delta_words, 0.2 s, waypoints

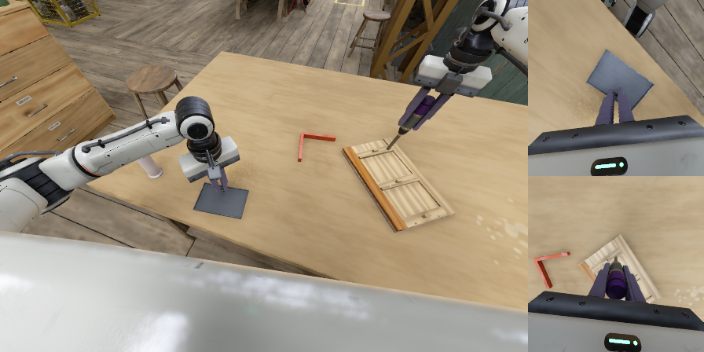R 432 381 440, 0 100 2, 88 1 -48, 29. L -125 490 278, 0 100 1, -85 0 -53, 10. Base. Camera 531, 0 84 55, 100 0 0

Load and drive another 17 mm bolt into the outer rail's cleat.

R right 1 down 9 away 1 tipright 1 close 29 L right 1 tipaway 0 open 1 B500500500
